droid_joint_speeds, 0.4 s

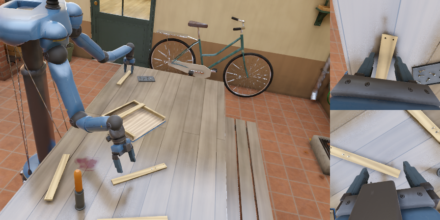R joints 45 22 100 0 -98 -10, 468 -605 111, 29 -29 -91, -58 -81 7, 94. L joints 50 39 59 1 -100 -158, 447 649 25, -1 -4 -100, 95 -30 0, 53. Torso joints 598. Base. Camera 465 -1574 1065, 13 83 -54, 99 -9 12

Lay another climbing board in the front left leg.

[0.00, 0.00, 0.00, 0.00, 0.00, 0.00, 0.00, 0.00, 0.00, -0.08, 0.00, 0.07, 0.00, 0.47, 0.000, 0.000, 0.000, 0.000]
